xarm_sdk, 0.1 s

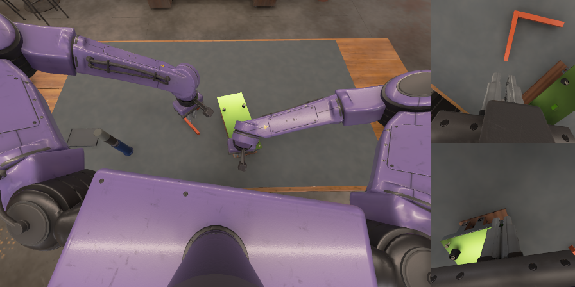R 320 -54 88, 1 0 -100, -26 97 0, 5. L 417 152 174, 4 5 -100, 77 -64 0, 12. Base. Camera 105 8 726, 36 5 -93, 14 -99 0
right.set_servo_cartesian([320.4, -54.4, 87.7, 179.9, 0.5, -164.8])
right.set_gripper_position(46)
left.set_servo_cartesian([417.5, 151.9, 174.2, -179.8, -3.7, 50.2])
left.set_gripper_position(105)
base.move(0.0, 0.0, 0.0)

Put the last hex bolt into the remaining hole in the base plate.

right.set_servo_cartesian([320.7, -54.5, 86.6, 180.0, 0.5, -164.8])
right.set_gripper_position(4)
left.set_servo_cartesian([418.0, 152.5, 179.6, -179.8, -3.7, 49.9])
base.move(-0.1, 0.0, 0.0)
